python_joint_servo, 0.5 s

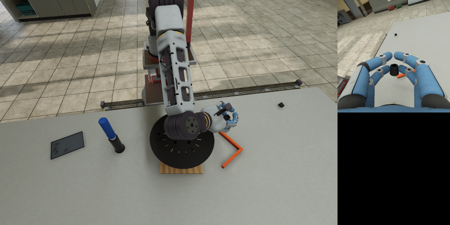R joints 0 58 66 55 93 -25, 913 205 203, -37 82 -44, 92 28 -26, 2, tips 18 -10 145, 18 8 144, -18 17 147, -18 -16 147. Torso joints 380. Base. Camera 1235 -56 672, -62 6 -78, 13 99 -3
arm.servo_j([0.000, 1.007, 1.160, 0.955, 1.631, -0.430])
arm.gripper.move(0.002)
arm.move_thumb(0.018, -0.010, 0.145)
arm.move_index(0.018, 0.008, 0.144)
arm.move_middle(-0.018, 0.017, 0.147)
arm.move_ring(-0.018, -0.016, 0.147)
torso.move(0.380)
base.move(0.000, 0.000, 0.000)

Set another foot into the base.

arm.servo_j([0.151, 1.066, 1.151, 1.180, 1.721, -0.682])
arm.move_middle(-0.018, 0.009, 0.144)
arm.move_ring(-0.018, -0.008, 0.144)
